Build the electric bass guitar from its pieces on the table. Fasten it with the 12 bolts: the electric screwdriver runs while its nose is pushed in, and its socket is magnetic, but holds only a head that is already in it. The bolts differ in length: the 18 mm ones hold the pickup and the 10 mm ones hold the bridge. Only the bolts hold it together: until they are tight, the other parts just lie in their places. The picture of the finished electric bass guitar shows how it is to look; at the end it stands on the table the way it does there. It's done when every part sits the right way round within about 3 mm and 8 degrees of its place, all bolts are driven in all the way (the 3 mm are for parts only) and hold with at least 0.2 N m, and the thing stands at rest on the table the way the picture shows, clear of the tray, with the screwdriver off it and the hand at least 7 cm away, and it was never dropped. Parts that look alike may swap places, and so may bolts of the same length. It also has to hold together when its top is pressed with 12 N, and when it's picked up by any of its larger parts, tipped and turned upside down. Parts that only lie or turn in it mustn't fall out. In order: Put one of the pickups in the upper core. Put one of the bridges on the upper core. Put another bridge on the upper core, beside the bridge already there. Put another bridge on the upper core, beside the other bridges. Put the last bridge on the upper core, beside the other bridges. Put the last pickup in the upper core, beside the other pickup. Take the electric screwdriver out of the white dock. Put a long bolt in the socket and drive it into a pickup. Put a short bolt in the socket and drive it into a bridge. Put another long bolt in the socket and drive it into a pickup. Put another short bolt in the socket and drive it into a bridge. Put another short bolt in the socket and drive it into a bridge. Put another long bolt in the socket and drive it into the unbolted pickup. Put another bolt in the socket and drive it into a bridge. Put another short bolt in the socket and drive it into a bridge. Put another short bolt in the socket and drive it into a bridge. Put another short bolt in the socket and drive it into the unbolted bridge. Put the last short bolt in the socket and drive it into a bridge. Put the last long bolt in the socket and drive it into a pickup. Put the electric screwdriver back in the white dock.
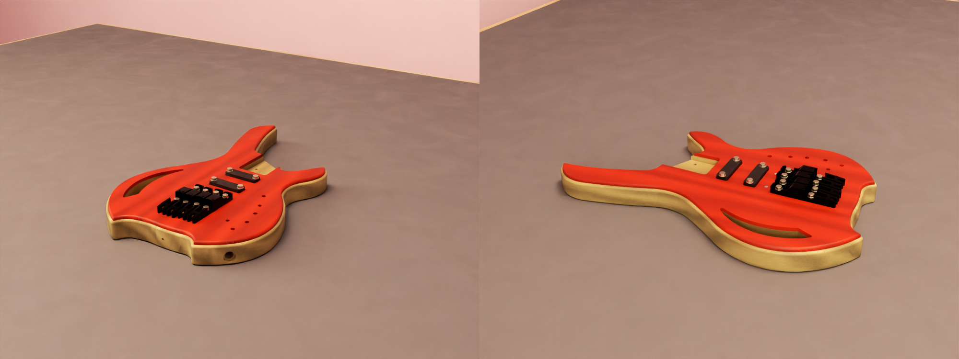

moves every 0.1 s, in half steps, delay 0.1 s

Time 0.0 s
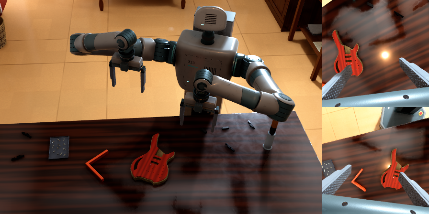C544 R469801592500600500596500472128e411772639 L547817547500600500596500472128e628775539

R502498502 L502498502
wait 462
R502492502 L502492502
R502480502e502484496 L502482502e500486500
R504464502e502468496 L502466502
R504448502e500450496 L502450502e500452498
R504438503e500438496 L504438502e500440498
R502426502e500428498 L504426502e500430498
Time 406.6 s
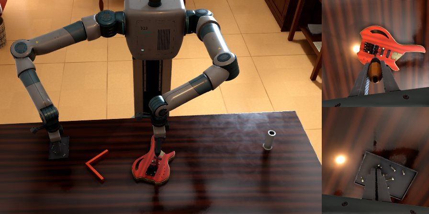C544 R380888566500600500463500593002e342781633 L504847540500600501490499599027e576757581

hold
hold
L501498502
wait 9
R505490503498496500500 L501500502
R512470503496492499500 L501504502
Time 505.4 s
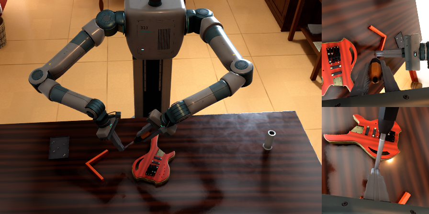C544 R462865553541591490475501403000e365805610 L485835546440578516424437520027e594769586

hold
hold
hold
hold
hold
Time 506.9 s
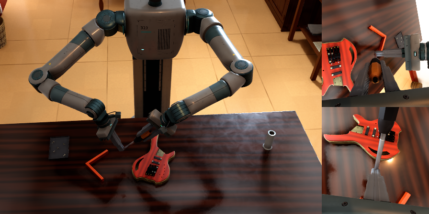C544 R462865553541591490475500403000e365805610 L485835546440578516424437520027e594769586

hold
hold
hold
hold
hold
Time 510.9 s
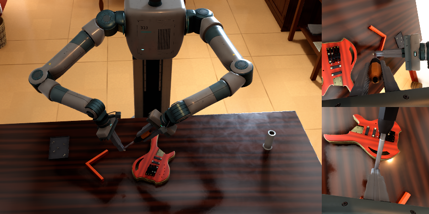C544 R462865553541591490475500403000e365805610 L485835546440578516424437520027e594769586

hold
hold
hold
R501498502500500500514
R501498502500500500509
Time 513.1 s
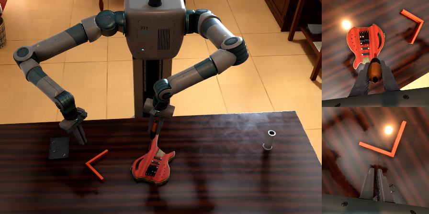C544 R408869567518598495439507421008e343789635 L500836556491600502404491525027e579738586

R365536538510532519500 L509526504494500482500
R369542537508530518500 L506522501
R378550536507530520500 L503516503
R395556532506526518500 L503510503
R428560523504520516500
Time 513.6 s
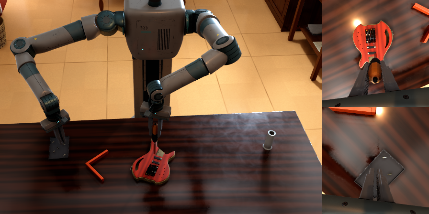C544 R381879574504600499423503437008e338785645 L501841556499600500403500525027e574739585

R461552517502514509500 L501500502
R483534510
hold
R500502502500500502500
hold
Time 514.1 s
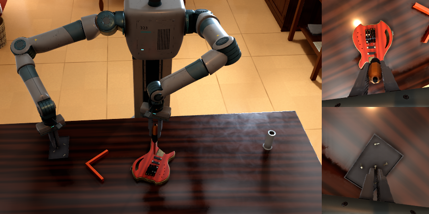C544 R375886576501600500419501442008e338786646 L501841556499600500403499525027e574739584

hold
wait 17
R504500501 L501500502
R506502501 L501504502
R506506501 L501508502
R504508501 L502508500
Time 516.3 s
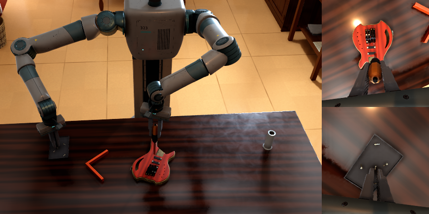C544 R376886576500600500419501441008e339787645 L501842556499600500403499525027e574739584

R501508502 L502506500
R501506502
R501504502 L501500502
hold
R501500502500498500492
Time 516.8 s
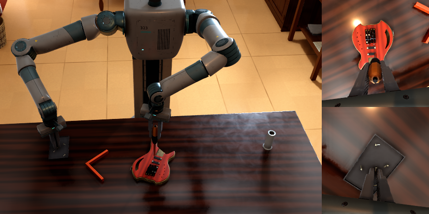C544 R376888575500600500419500441008e339788645 L501844556499600500403499525027e574740584

L501498502
hold
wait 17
L503498503
L503502503
L503506503
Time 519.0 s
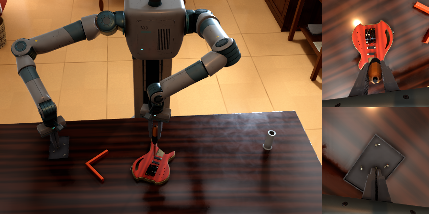C544 R376888576500600500419501441002e339788645 L501844556499600500403499525027e574740584

L503508503
L502506500
L500502500
L499500498
L500500500
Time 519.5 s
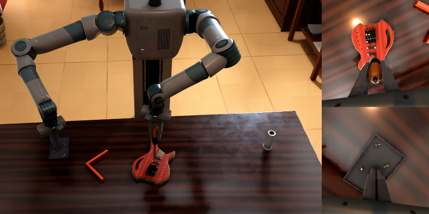C544 R376888576500600500419501441002e339788645 L501846556499600500403499525027e574742584

hold
L501500502
hold
hold
hold
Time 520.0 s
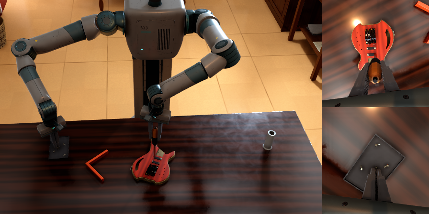C544 R376888576500600500419501441002e339788645 L501846556499600500403499525027e574742584

hold
hold
hold
hold
hold
hold
hold
hold
L502498500
L502500500
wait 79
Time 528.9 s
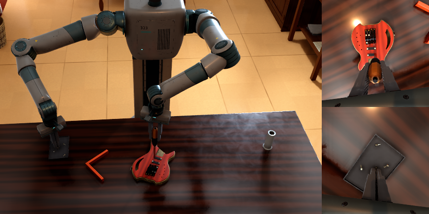C544 R376888575500600500419501441002e339788645 L501847555499600500403499525027e573742583

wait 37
R504494501 L501490502
R513476499499496496500 L501476502500500502500
R528454495496490491500 L500460502500500506500
R559440488494482482500 L496454499504500516500
R591440481491476477500 L491456496507500522500
R618450474490474473500e509504473 L484464490509500531500
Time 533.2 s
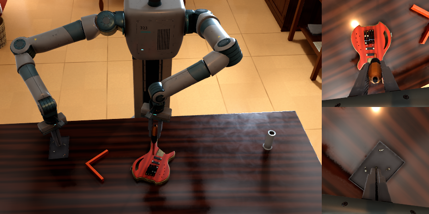C544 R384880574508600498425505434002e338786646 L500840555493600501404493525027e578741585

R632458467488472472500 L480468483510500535500e550532504
R635468464486472472500 L476472480509500537500
R637472462484470471500 L476472480509500537500
R637476462484472471500 L474474479509500537500
R637476464483472471500 L474474479509500539500
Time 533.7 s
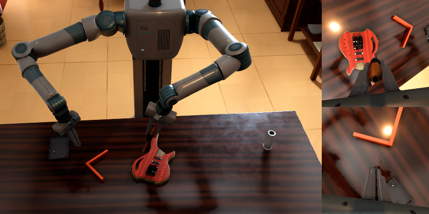C544 R411874566529595493442511419002e342790637 L495835551468594508409467524027e589749586

R636478466482472473500 L474476479509500539500
R636476466480474472500 L474480481509498537500
R640476469478474474500 L473486485508498533500
R640474469478474474500 L476492490507500529500
R638474468478474474500 L479498495505500522500
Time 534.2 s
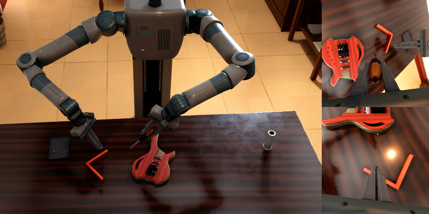C544 R440869558548587488461508408002e349799628 L489831546445582514420443521027e595761586

R628474468477478476500 L484504498503500513500
R610478472481482479500 L489508501502500507500
R584484478483486484500 L491508504
R550490488 L495506505500500502500
R524494496 L497502503
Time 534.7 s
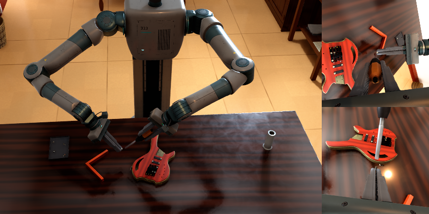C544 R461866552562577484474501403002e357806621 L486833546440579516424438520027e595766586

L499500504
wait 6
R501496502
hold
hold
hold
hold
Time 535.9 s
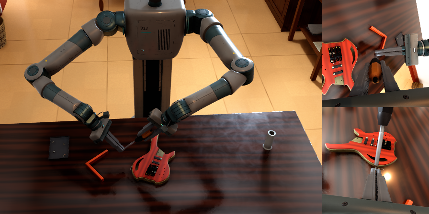C544 R462865552562577484474501403002e357807620 L486834546440579515424438520027e594766586

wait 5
L499500504
L497502503
L495502503
L497502503
L497502503
R501498502
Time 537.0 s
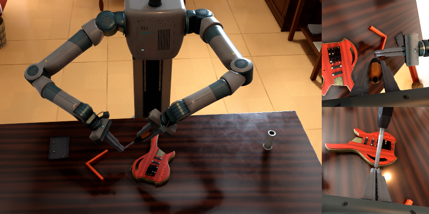C544 R462865552562577484474501403002e357807620 L485835546440579515424438520027e594767585

L501500504
hold
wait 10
L503496503504498499500
L501498502511486497500
L501500504522472495500
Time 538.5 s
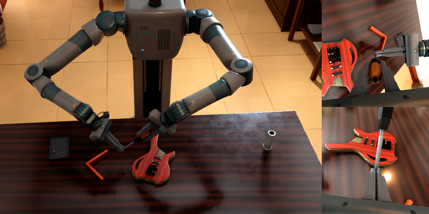C544 R462865552562577484475501403002e357807621 L484835546440578515424438519027e594767585

L501498504533456492500
L501498504542446490500
R504496501498500500500 L501498502547440487500
L501498502548438487500
L501498502548436487500
